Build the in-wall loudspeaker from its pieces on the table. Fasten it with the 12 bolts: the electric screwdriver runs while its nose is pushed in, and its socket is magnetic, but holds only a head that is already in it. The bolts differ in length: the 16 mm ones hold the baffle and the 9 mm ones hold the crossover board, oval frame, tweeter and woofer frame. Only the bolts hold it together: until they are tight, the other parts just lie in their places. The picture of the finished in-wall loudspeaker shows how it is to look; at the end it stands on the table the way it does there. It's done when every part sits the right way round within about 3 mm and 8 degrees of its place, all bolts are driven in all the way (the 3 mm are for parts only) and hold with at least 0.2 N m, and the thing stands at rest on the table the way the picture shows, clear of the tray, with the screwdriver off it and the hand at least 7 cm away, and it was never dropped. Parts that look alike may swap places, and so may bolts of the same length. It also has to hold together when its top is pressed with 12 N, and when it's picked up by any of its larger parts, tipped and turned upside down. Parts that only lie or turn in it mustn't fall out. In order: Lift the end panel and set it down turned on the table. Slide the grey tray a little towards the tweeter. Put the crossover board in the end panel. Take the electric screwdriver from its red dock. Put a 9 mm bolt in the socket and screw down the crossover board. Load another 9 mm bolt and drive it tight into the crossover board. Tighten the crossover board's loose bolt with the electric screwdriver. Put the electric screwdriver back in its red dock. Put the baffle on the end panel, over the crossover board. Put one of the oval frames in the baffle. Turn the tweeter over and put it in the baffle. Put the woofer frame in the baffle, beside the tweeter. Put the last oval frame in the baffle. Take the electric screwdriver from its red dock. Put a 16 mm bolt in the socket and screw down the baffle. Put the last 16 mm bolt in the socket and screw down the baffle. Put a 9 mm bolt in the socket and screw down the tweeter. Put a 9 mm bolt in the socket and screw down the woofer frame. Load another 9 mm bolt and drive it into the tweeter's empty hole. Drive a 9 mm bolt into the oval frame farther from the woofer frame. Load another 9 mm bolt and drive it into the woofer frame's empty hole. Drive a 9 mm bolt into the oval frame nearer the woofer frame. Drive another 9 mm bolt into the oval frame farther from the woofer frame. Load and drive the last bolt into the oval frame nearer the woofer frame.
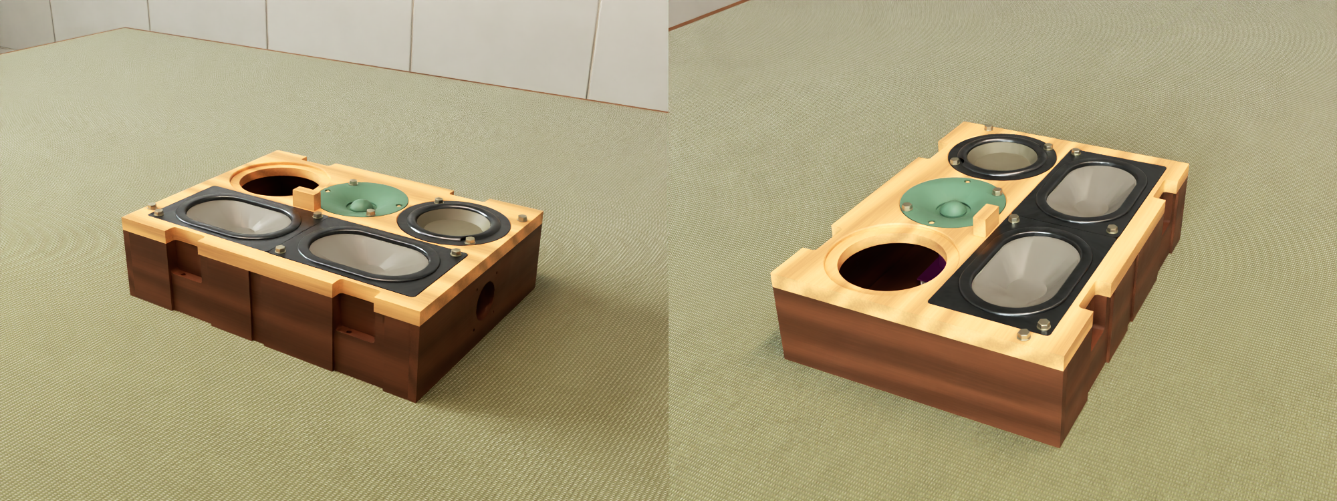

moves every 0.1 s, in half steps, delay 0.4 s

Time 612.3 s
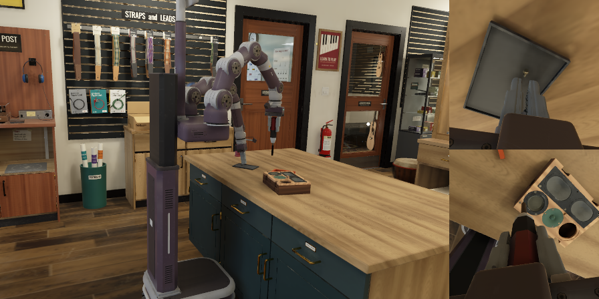C511 R568570734500600500591500458032e528468696 L535637822517598495524500597009e504517803

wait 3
L499500496
L499504496
L497508497
L497508497502500499500
L499508498
L499506498
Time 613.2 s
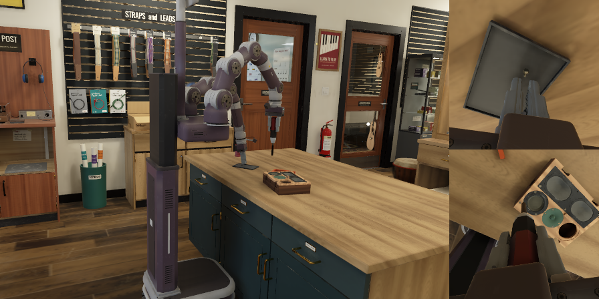C511 R568570734500600500591500458032e528468696 L535637822517598495524500597009e504517803

L499504498
hold
hold
hold
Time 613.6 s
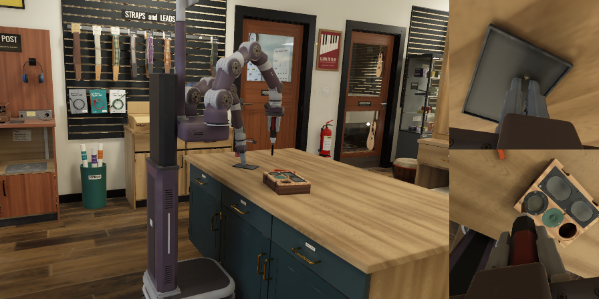C511 R568570734500600500591500458032e528468696 L535639822517598496524500597009e505519803

hold
L499498498500500500497
hold
L499498498500500500497
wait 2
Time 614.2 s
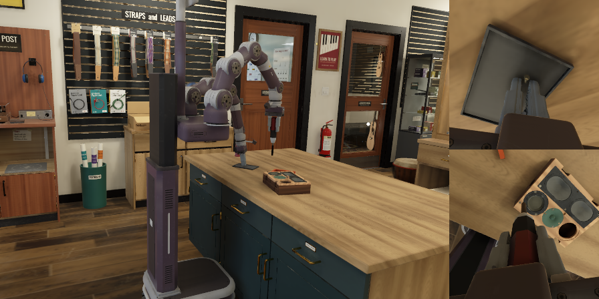C511 R568570734500600500591500458032e528468696 L535639822517598496524500597008e505520803

L497496499500500500508
L497494497
L499488498
L499486498
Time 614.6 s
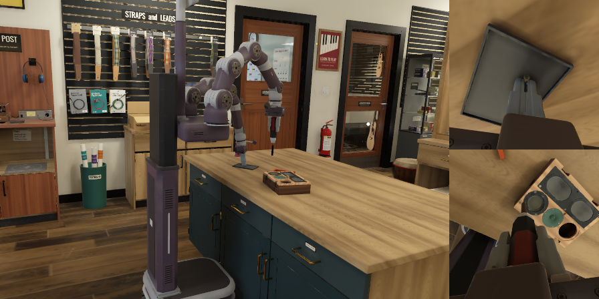C511 R568570734500600500591500458032e528468696 L535639822517598496525500597002e505520803

L499484498
L499486496
L499488496
hold
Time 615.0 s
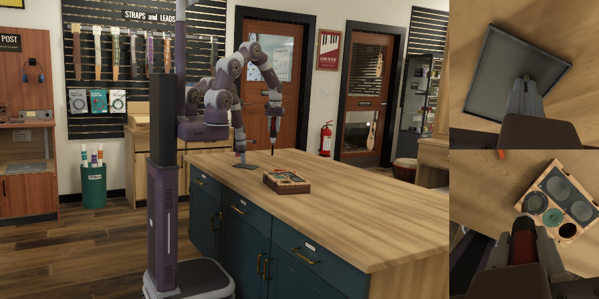C511 R568570734500600500591500458032e528468696 L535638822517598496524500597002e505519803

hold
hold
hold
hold
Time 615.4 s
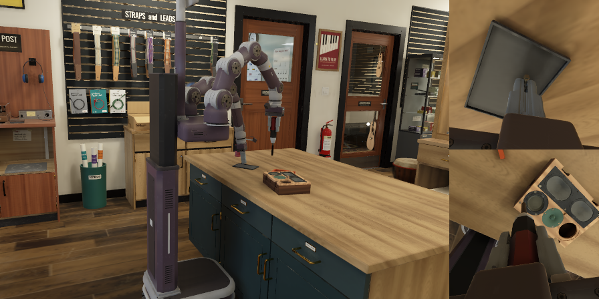C511 R568570734500600500591500458032e528468696 L535636822517598496524500597002e504516802

L497498499500500500490
R498498501500498500500 L499496492503510501500
R498502505500496500500 L504492482507524502500
R497506510500494500500 L507486470510540503500
R495506510500492500500 L507482464510550503500
R495504510500492500500 L509480459510558505500
R496504508500492500500 L510480456510562505500
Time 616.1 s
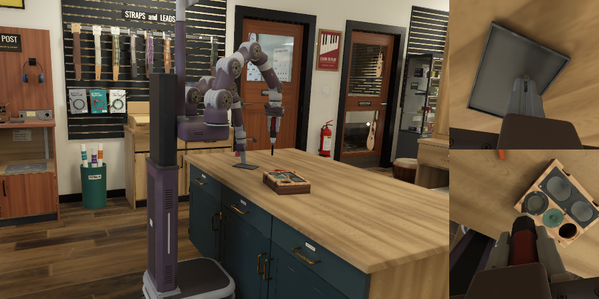C511 R568570734500600500591500459032e529468696 L535636821516599496529499596002e505516802

R498506507 L512480456511562507500
R498506505502496499500 L510482454511562507500
R497504503 L512482456513564506500
R497500499 L510482456512564504500
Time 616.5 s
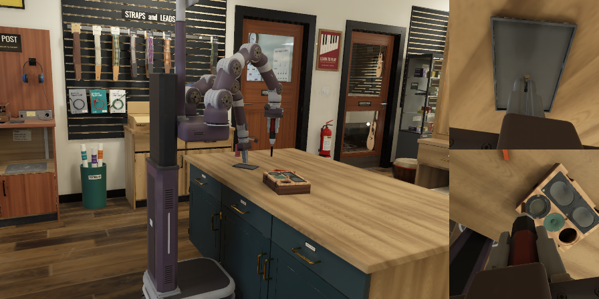C511 R567572737500600500593500464032e529470699 L537633814512599499563493578002e508512797

L514482453515562499500
L518484447516560490500
R497498497 L521486444518558483500
L522488442520556478500e514488461
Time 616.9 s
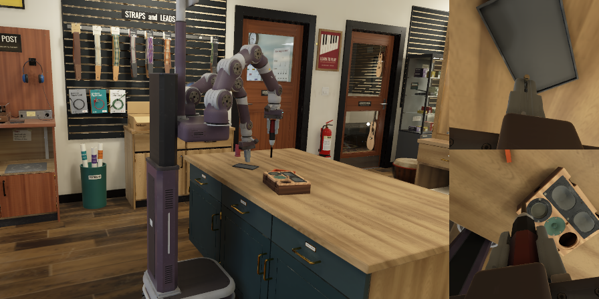C511 R567574738500600500594500467032e530471700 L540629805508600503591492541002e513508789

R497498499e503502503 L525488438523554475500
L525490438524554473500
L525490438524554473500
R499494498 L526484440526554472500
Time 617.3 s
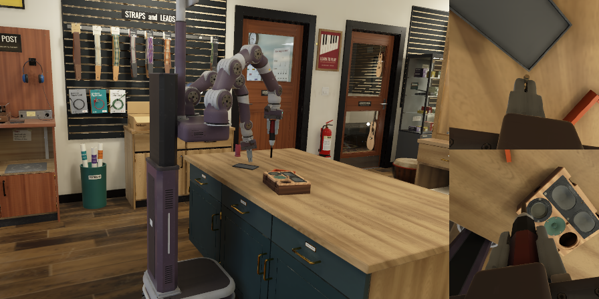C511 R567574738500600500594500466032e530471700 L543627796516598509599484502002e515503781

L524486439527552474500
L525486438529550473500
R498498501 L525486438531550473500e516530461
R497498499 L525486438530550471500
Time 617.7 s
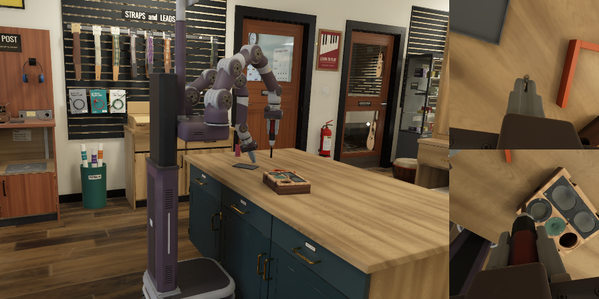C511 R567574738500600500594500466032e530471700 L550624782541590515584469456002e518503771

L525484437532548470500
L524484435533546467500
R497496499 L522484435535544467500
L522484435533542467500
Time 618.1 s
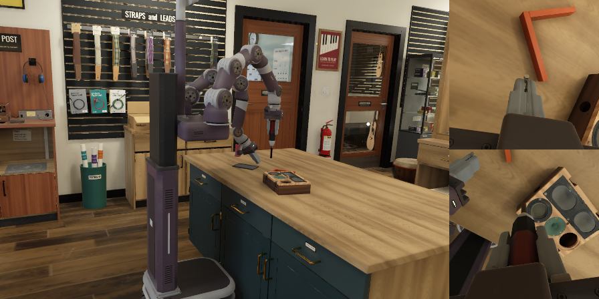C511 R567574738500600500594500466032e530471700 L555621769563577513555469423002e520507762

L520486442530536471500
R497498499 L515488452527528474500
L510490463520520478500
L507492470514514485500
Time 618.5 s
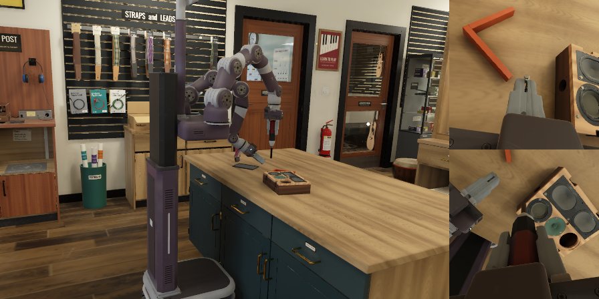C511 R567575738500600500594500466032e530471700 L560618755581558506520482404002e522515753

L504494482508508491500
L500496494503504497500
hold
hold
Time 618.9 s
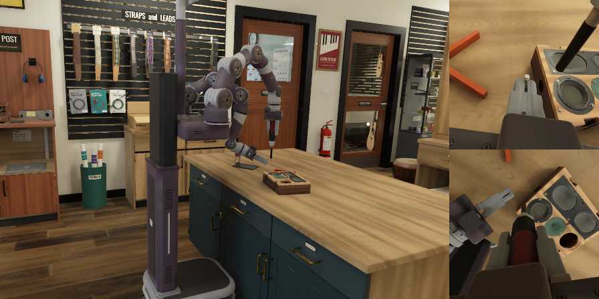C511 R567575738500600500594500466032e530471701 L563616746590543498500497400002e521523747

hold
hold
hold
hold
